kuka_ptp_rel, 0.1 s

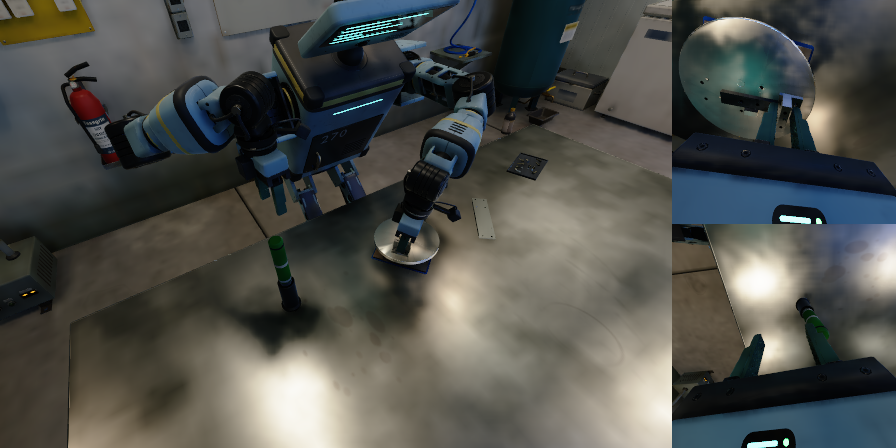R joints 150 72 -91 115 109 -109 -50, 411 -371 268, 0 0 -100, 99 12 0, 58. L joints 129 -4 -108 67 -66 74 101, 513 -92 64, -13 -10 -99, 57 -82 1, 19. Torso joints 332. Base. Camera 934 -509 674, -65 35 -68, 52 86 -5

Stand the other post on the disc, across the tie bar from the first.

L: PTP_REL {A1 0.28, A2 0.07, A3 0.17, A4 0.10, A5 0.15, A6 0.23, A7 0.05}
